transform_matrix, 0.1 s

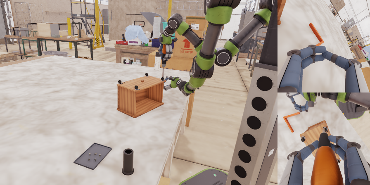R 493 159 326, -1 2 -100, -100 4 1, 18, tips 0 -18 145, 12 19 146, -12 16 146. L 642 33 87, 87 39 -29, 47 -57 67, 0, tips 0 5 129, 12 -4 131, -12 -4 131. Base. Camera -490 1005 565, 78 -52 -35, -54 -84 4
right matrix: -0.043 -0.999 -0.007 0.493 -0.999 0.043 0.020 0.159 -0.019 0.008 -1.000 0.326; gripper: 0.018; thumb: 0.000 -0.018 0.145; index: 0.012 0.019 0.146; middle: -0.012 0.016 0.146
left matrix: -0.097 0.475 0.875 0.642 0.726 -0.568 0.389 0.033 0.681 0.673 -0.289 0.087; gripper: 0.000; thumb: 0.000 0.005 0.129; index: 0.012 -0.004 0.131; middle: -0.012 -0.004 0.131
base: 0.000 0.000 0.000

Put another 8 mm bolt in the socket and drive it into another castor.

right matrix: -0.046 -0.999 -0.008 0.493 -0.999 0.046 0.020 0.158 -0.020 0.009 -1.000 0.326; gripper: 0.004; thumb: 0.000 0.002 0.136; index: 0.012 0.001 0.139; middle: -0.012 0.001 0.140
left matrix: -0.097 0.475 0.875 0.642 0.725 -0.568 0.389 0.033 0.681 0.672 -0.289 0.087; thumb: 0.000 0.005 0.130; index: 0.012 -0.003 0.131
